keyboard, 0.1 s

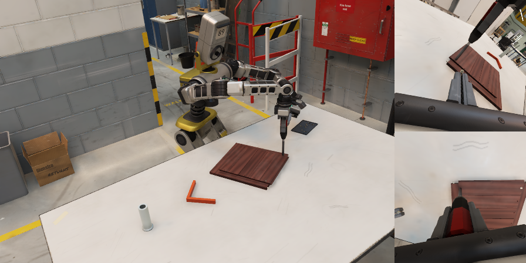R 336 799 1395, 0 100 0, -34 0 -94, 32. L 393 865 1564, -32 33 -89, -91 -36 19, 2. Base. Camera 982, -5 49 87, 99 11 0

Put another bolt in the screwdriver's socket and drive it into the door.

R> x32 L> a5 r1 s5 k4 e2 l4 x2
